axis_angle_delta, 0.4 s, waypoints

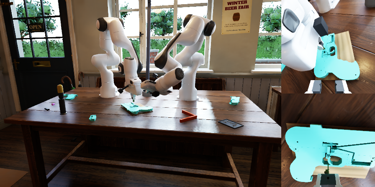R 413 -29 96, 0 6 -100, -75 -66 -4, 0. L 479 100 158, -50 -69 -52, -60 71 -38, 20. Camera 1712 312 474, -95 -21 -25, -21 98 -2

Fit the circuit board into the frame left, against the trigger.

right position: 0.0 -2.1 -2.9; rotation: -0.73 -0.02 -0.68 4.7
left position: 0.8 -2.3 0.1; rotation: -0.31 -0.66 -0.69 8.3
